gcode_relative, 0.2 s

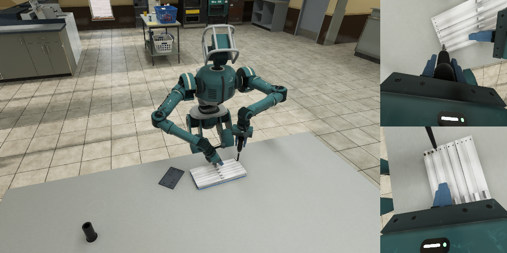R 474 -120 50, 0 58 -81, 100 0 0, 0. L 471 -9 169, 0 0 -100, -50 -87 0, 35. Base. Camera 1366 -572 999, -79 23 -57, 28 96 0

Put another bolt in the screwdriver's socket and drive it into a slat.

T1 G91 G1 X0.0 Y0.0 Z0.0 A0.0 B0.0 C0.0 S0.5
T2 G91 G1 X0.3 Y-0.3 Z-3.2 A0.0 B0.0 C0.0 S0.0
